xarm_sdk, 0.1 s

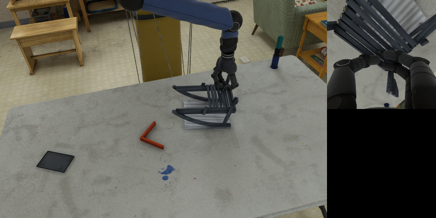R 676 186 146, 1 -1 -100, -91 -41 -1, 6, tips 0 -15 158, 15 14 160, -15 13 160. Base. Camera 1745 -294 1038, -74 11 -66, 21 98 -7
arm.set_servo_cartesian([676.2, 186.0, 145.9, -179.5, -0.5, -66.0])
arm.set_gripper_position(32)
arm.move_thumb(0.0, -14.7, 158.4)
arm.move_index(15.2, 13.8, 159.8)
arm.move_middle(-15.2, 13.5, 159.7)
base.move(0.0, 0.0, 0.0)

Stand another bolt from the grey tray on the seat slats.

arm.set_servo_cartesian([676.8, 185.9, 155.7, -179.5, -0.6, -66.0])
arm.move_thumb(0.0, -14.8, 158.3)
arm.move_index(15.2, 13.9, 159.7)
arm.move_middle(-15.2, 12.9, 159.6)
